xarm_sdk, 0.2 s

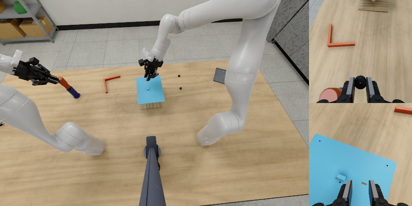R 426 -6 192, -17 40 -90, 92 39 0, 25. L 388 510 260, 9 -60 -79, -99 -15 0, 17. Camera -96 -5 807, 47 -4 -88, -8 -100 0
right.set_servo_cartesian([425.9, -6.4, 192.1, 179.9, -26.0, 112.7])
right.set_gripper_position(244)
left.set_servo_cartesian([387.8, 509.6, 260.3, 179.8, -37.3, -81.0])
left.set_gripper_position(164)

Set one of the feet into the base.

right.set_servo_cartesian([433.3, -7.3, 195.0, 179.8, -33.0, 105.8])
left.set_servo_cartesian([402.3, 458.6, 255.7, 180.0, -44.8, -83.9])
left.set_gripper_position(101)
